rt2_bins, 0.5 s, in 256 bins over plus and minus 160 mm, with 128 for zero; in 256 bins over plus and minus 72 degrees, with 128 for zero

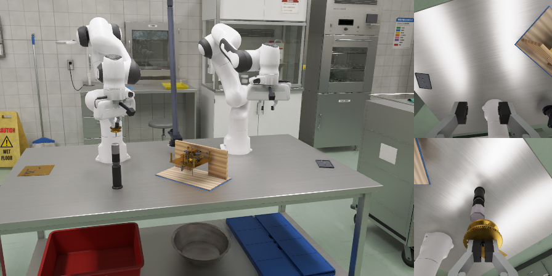R 487 -343 296, 0 -2 -100, 65 -76 1, 4. L 500 341 349, 0 1 -100, -23 -97 -1, 38. Camera 2079 -364 663, -93 25 -26, 25 97 2

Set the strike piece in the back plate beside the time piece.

0 112 215 127 128 128 188 242 128 128 128 128 128 128 134
